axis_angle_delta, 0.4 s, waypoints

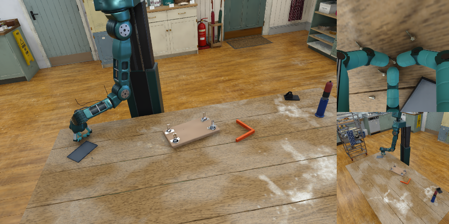R 250 -332 5, -14 -20 -97, 58 78 -24, 15, tips 0 -16 137, 13 8 136, -13 8 136. Base. Camera 1237 426 870, -81 -16 -56, -12 99 -11

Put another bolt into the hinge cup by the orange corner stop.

position: 0.0 0.0 -0.5; gripper: 1.2; thumb: 0.0 0.3 0.0; index: -0.2 -0.1 0.0; middle: 0.2 -0.1 0.0
base: 0.0 0.0 0.0
